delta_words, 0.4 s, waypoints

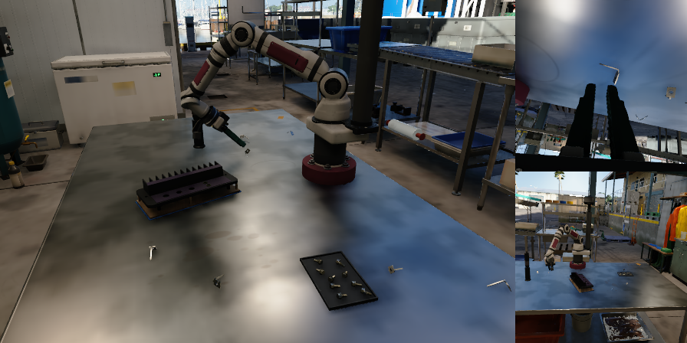R -69 426 1245, 66 72 23, -43 10 90, 14. Camera 480, -1 40 92, 100 2 0

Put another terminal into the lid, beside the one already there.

R right 11 down 14 away 27 tipaway 6 cw 11 tipright 2
